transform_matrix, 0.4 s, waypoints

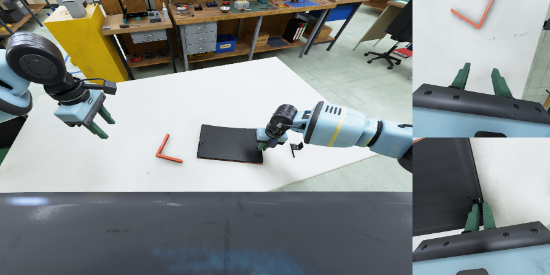R 472 -263 800, 0 2 -100, -10 -99 -2, 9. L 419 311 1021, 0 -1 -100, -100 -1 0, 46. Base. Head 0 56. Camera 153 0 1361, 56 0 -83, 0 -100 0
right matrix: 0.995 -0.102 -0.002 0.472 -0.102 -0.995 0.016 -0.263 -0.003 -0.016 -1.000 0.800; gripper: 0.009
left matrix: 0.005 -1.000 0.001 0.419 -1.000 -0.005 -0.007 0.311 0.007 -0.001 -1.000 1.021; gripper: 0.046
base: 0.000 0.000 0.000
head: -0.001 0.978

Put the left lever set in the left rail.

right matrix: 0.995 -0.102 0.005 0.472 -0.102 -0.995 0.016 -0.262 0.003 -0.016 -1.000 0.801; gripper: 0.017
left matrix: 0.005 -1.000 0.001 0.419 -1.000 -0.005 -0.007 0.311 0.007 -0.001 -1.000 1.022
